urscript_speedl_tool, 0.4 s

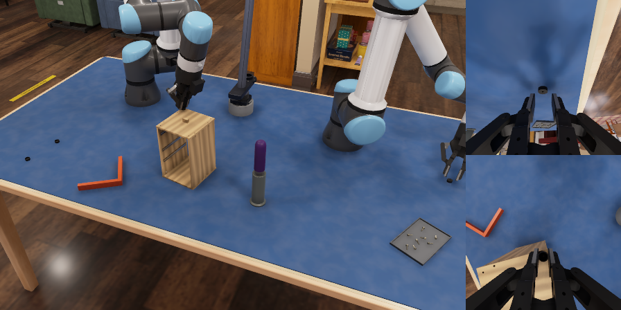R -152 621 1124, -23 94 26, 74 0 68, 15. L 696 808 1014, -30 87 -40, 80 0 -60, 27. Camera 845, 0 59 81, 100 0 0

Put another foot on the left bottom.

speedl(in_tool([-0.004, 0.002, 0.007, 0.00, 0.00, 0.00]), a=5) # right
rq_move(255) # right
speedl(in_tool([0.000, 0.000, 0.000, 0.00, 0.00, 0.00]), a=5) # left
rq_move(173) # left
